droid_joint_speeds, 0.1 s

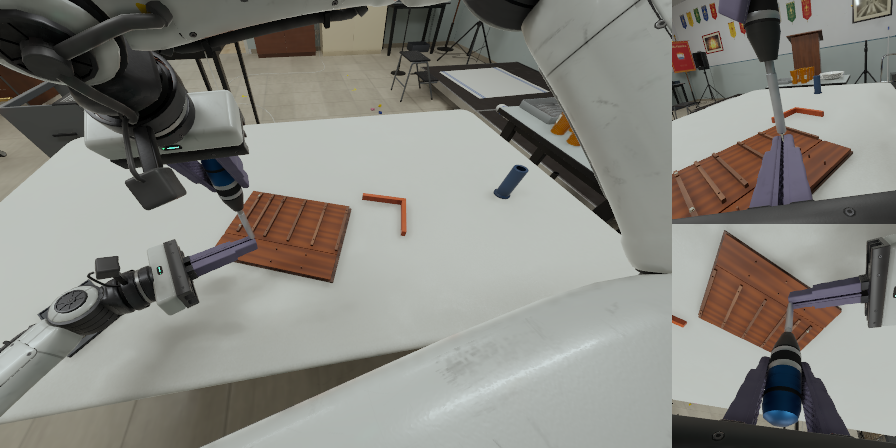R joints 120 3 -97 95 -90 88 -81, 475 42 256, 50 -8 -86, 14 99 -1, 37. L joints 25 52 -47 104 137 -35 93, 458 52 104, 26 -96 -13, -96 -27 1, 2. Torso joints 288. Base. Head -20 50. Camera 143 -26 492, 60 -22 -77, -34 -94 0

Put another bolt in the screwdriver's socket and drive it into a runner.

[-0.07, 0.32, 0.08, 0.34, -0.15, -0.30, -0.55, 0.79, 0.00, 0.00, 0.00, 0.00, 0.00, 0.00, 0.00, 1.00, 0.000, 0.000, 0.000, 0.00, 0.00, 0.00]
